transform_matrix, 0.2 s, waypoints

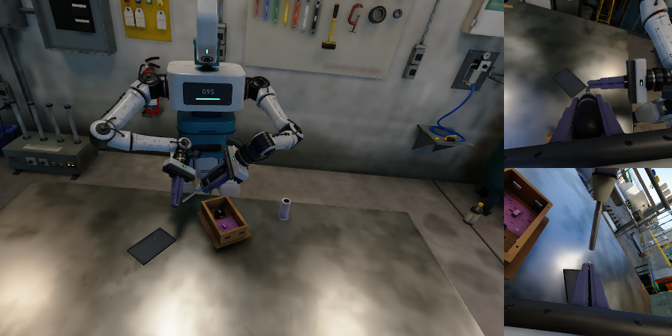R 484 -142 130, 89 -12 -44, 23 -72 66, 2. L 519 -29 240, -14 -69 -71, -96 -7 26, 34. Base. Camera 1312 -71 855, -80 20 -56, 19 98 9
right matrix: 0.401 0.227 0.888 0.484 0.683 -0.720 -0.124 -0.142 0.611 0.656 -0.443 0.130; gripper: 0.002
left matrix: 0.234 -0.962 -0.141 0.519 -0.721 -0.074 -0.689 -0.029 0.652 0.263 -0.711 0.240; gripper: 0.034
base: 0.000 0.000 0.000

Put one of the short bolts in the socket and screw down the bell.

right matrix: 0.400 0.226 0.888 0.485 0.683 -0.720 -0.124 -0.134 0.611 0.656 -0.443 0.136; gripper: 0.000
left matrix: 0.234 -0.962 -0.141 0.519 -0.720 -0.074 -0.690 -0.028 0.653 0.263 -0.710 0.241; gripper: 0.024
